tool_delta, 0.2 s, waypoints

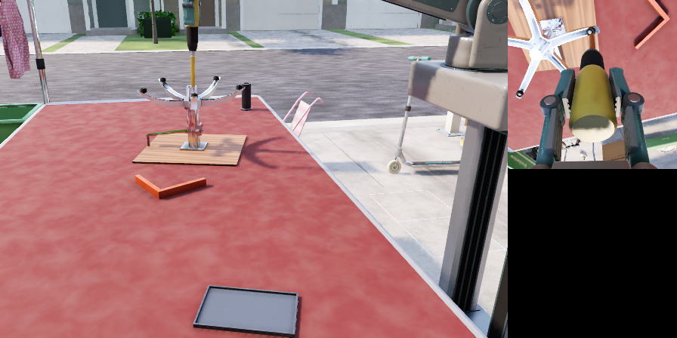R -155 59 1201, -1 100 2, -17 2 -98, 34. Base. Camera 456, 0 36 93, 100 0 0

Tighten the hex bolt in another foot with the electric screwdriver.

R500500490500500500485 B500500500
